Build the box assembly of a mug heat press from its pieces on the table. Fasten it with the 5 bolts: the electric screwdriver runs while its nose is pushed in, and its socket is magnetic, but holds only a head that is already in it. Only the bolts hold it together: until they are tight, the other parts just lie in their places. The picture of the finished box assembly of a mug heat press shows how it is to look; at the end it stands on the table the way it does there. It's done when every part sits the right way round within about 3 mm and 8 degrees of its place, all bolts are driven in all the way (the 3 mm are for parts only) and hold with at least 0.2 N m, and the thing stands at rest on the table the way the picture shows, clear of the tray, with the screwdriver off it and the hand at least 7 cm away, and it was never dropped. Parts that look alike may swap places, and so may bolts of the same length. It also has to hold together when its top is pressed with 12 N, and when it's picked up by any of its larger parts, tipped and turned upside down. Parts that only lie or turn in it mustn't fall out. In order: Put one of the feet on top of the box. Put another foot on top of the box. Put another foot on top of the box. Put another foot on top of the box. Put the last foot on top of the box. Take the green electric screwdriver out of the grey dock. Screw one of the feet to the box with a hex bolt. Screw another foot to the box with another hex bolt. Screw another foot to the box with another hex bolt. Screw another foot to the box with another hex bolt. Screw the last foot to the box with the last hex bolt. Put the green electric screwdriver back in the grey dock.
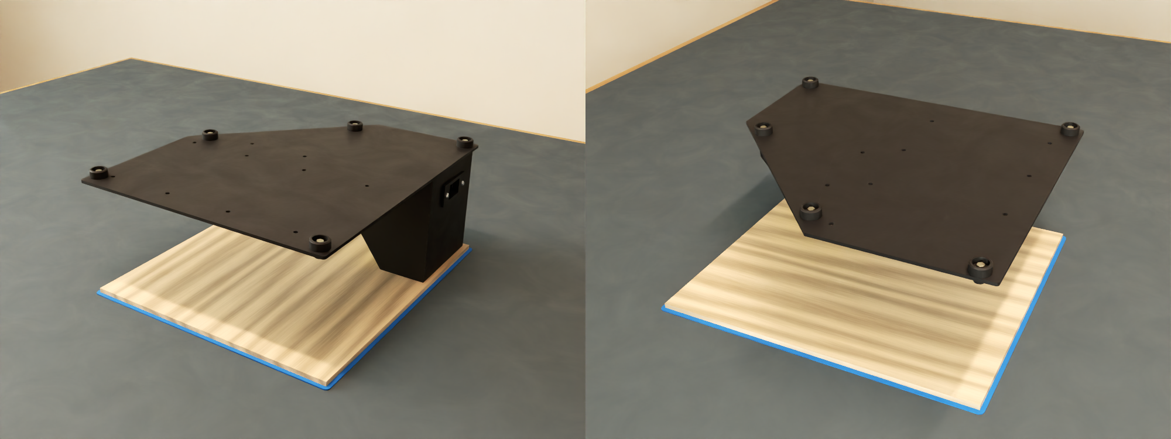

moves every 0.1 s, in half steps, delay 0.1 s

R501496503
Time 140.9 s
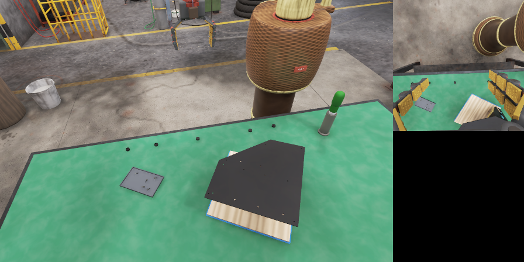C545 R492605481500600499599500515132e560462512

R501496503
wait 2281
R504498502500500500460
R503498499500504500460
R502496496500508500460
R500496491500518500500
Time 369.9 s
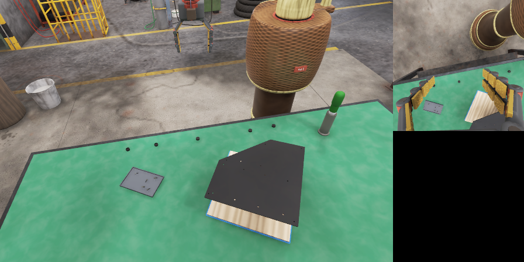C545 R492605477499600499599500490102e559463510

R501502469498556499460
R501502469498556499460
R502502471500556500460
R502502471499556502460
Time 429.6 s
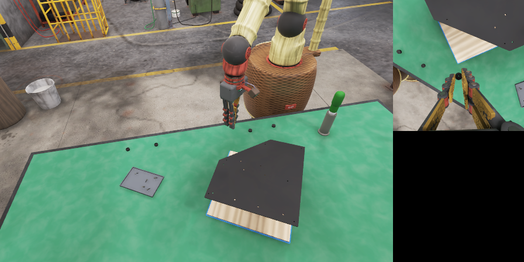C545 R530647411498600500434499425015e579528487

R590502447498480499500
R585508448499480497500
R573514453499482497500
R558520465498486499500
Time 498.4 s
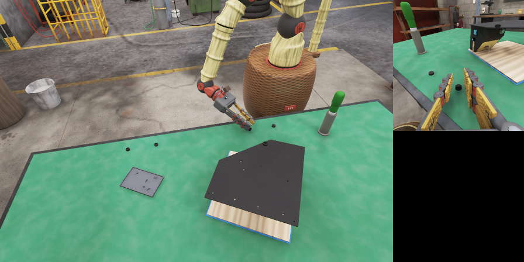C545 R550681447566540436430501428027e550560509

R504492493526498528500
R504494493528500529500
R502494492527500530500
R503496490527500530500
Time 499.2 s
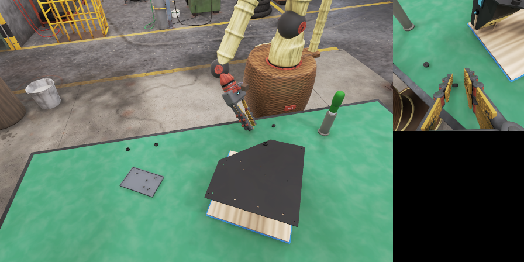C545 R551680442541582460431500428027e572539506

R504500493527500530500
R504500493527500530500
R503500495527498530500
R503500495528498529500
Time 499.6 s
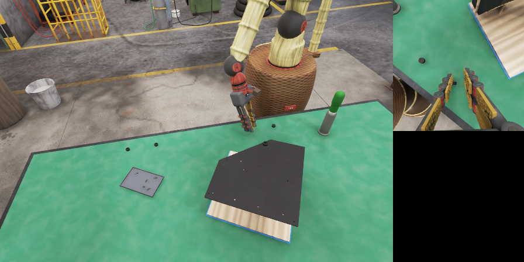C545 R552680440522595477431499428027e579533502

R502504492526500528500
R503508495524500527500
R501510498520500522500
R499510502515500515500
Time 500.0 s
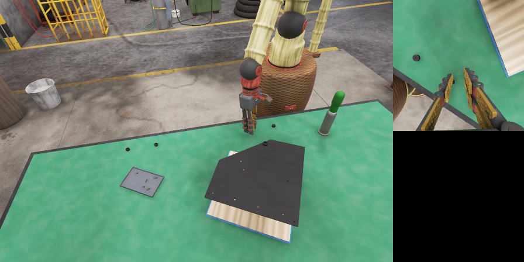C545 R552682438504600494432498427027e583531495

R496510507
R493506510503500504500
R491502513
R492500511
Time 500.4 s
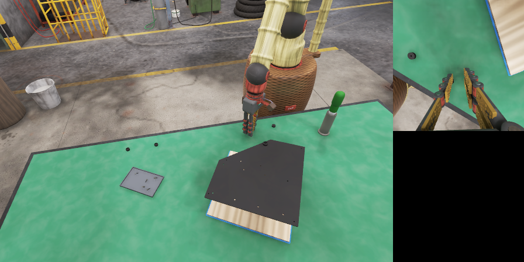C545 R551684439499600499431499427027e582532493

R493498510
R494498506
R497496505
hold
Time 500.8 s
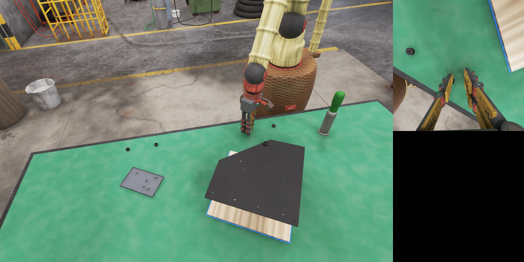C545 R549684440499600499431499427027e582532494

hold
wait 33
R502498505
R503496511
R503496520
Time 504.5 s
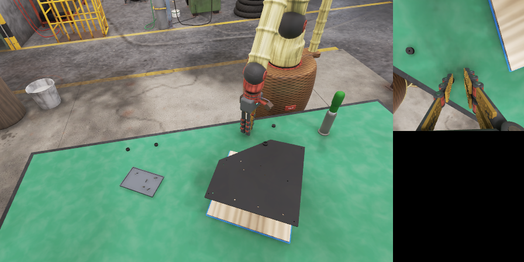C545 R549684441499600499431499427027e582532494

R504498527
R504502530
R504506523
R504510514
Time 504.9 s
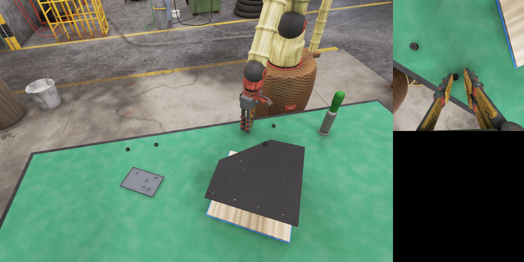C545 R550685446499600499431498427027e582531496

R503510504
R502506501
hold
hold
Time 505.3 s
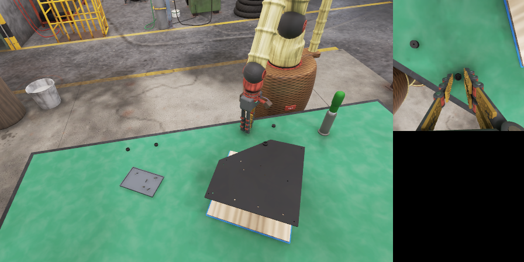C545 R550687447499600499431499427027e581532495

R503498504500500500485
hold
hold
hold
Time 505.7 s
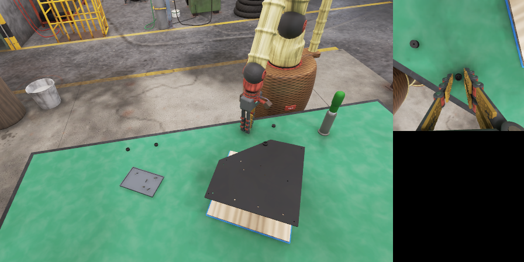C545 R550687447499600499431499427020e581532495

hold
hold
hold
R502496501500500500495
hold
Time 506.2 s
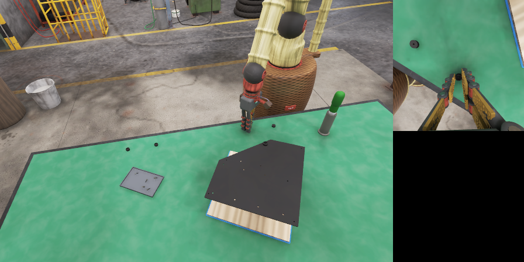C545 R550687447499600499431499427016e581532495

hold
R501496503
hold
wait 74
R502490501
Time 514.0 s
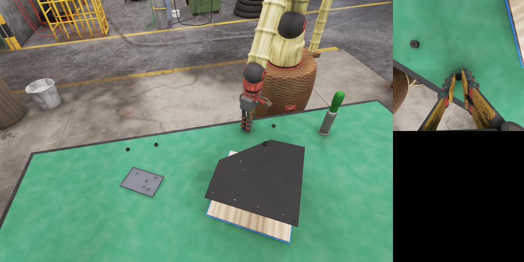C545 R550687447499600499431499427015e581532495

R500480500
R495464493
R491448484
R484432466500498500500
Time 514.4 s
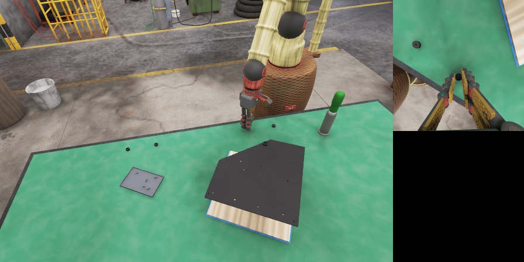C545 R549681445499600499431499427015e583529498

R479424455
R476420444
R474420438500498500500
R475416436
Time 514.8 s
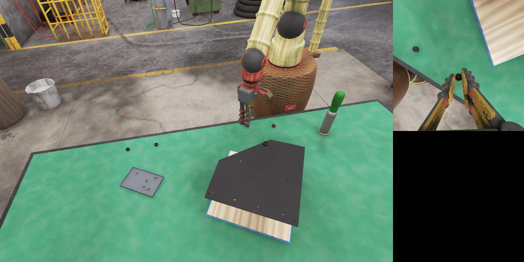C545 R544666434499600499432499426015e584525498

R474418436500498500500
R472424435500498500500
R469438431
R465454422500498500500
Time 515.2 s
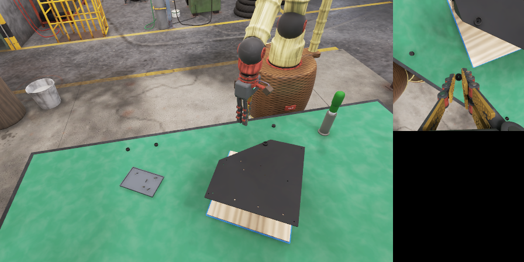C545 R538651420499600500433499425015e582524494

R458468414500496500500
R455484407
R455494407497496501500
R456500410497496501500
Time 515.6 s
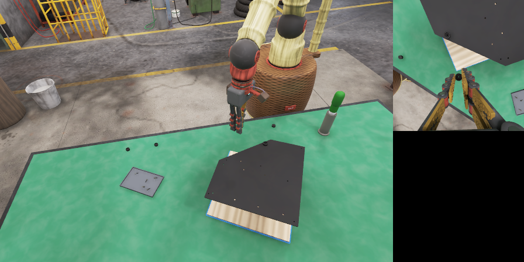C545 R529647402499600501435500424015e575531480

R457502413
R460508414499498502500
R465514422499498502500
R473520440
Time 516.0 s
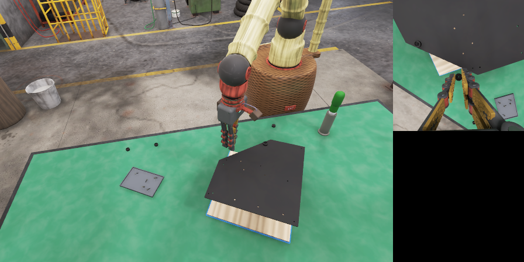C545 R521649384499600501437501423015e568543467

R483522461497498501500
R493516483
R500508496
hold
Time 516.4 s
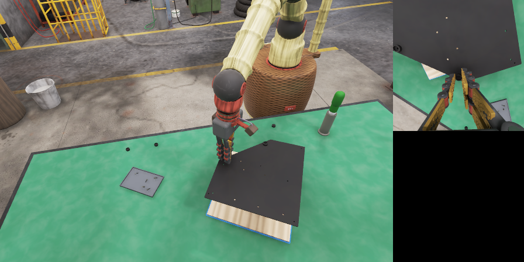C545 R518654378499600500437500422015e566548462

hold
hold
hold
hold
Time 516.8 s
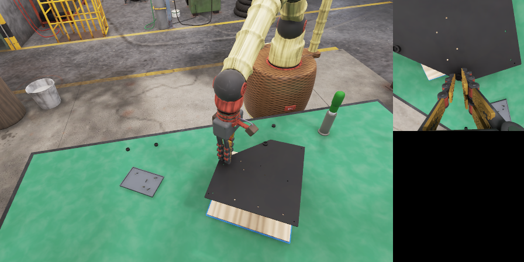C545 R518654378499600500437500422015e566548462

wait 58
R502498501
R502502501
R503504504
R503504504
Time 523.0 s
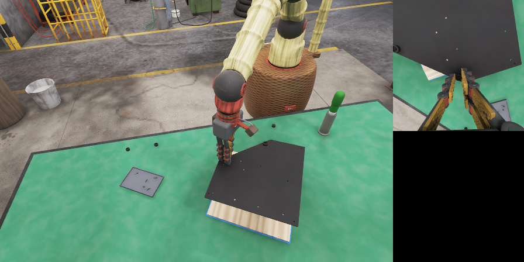C545 R518655378499600500437500422015e566548462

R503502504
R501500503499500502515
R501500503499500502510
hold
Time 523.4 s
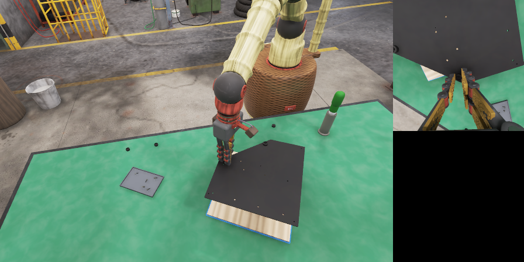C545 R518656378498600500437499422015e566549462

R503496504
hold
hold
hold
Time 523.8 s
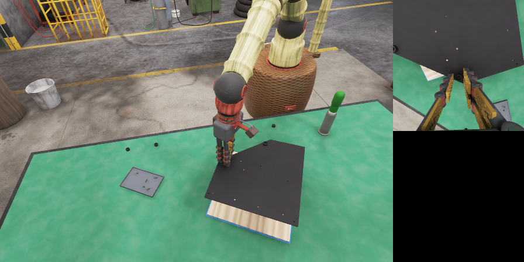C545 R518656378498600500437499422025e566548462

hold
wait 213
R502488501
R502478501
R502462501
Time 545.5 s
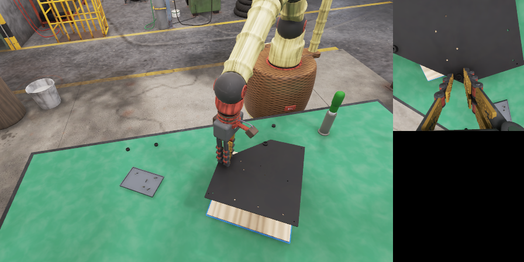C545 R518655378498600500437499422026e566548462

R501450503
R501452503
R501464503
R501480503
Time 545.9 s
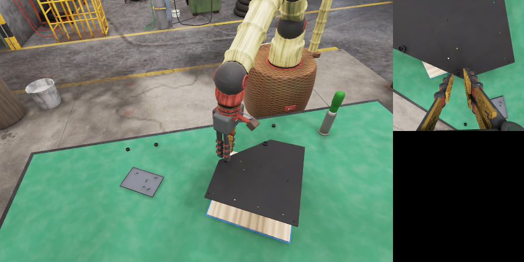C545 R518647378498600500437499422026e567545464

hold
hold
hold
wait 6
B500498500
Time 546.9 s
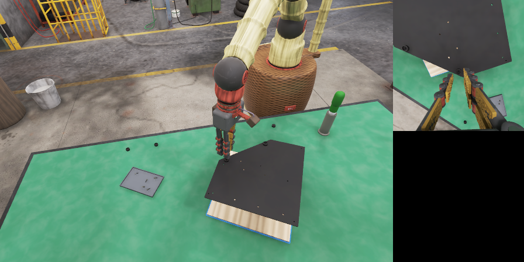C545 R518646378498600500437499422026e567544464

B500492500
B501484501
B501475502
B501466502
